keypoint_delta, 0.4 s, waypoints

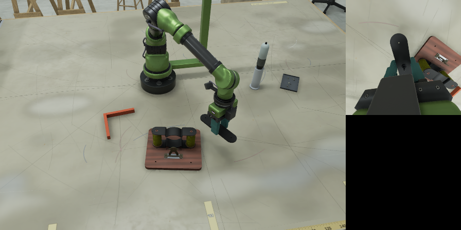R 167 774 689, 1 100 0, -76 0 -64, 39. Camera 1652, 0 72 70, 100 0 0

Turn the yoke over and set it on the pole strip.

R405470503472500508526500493
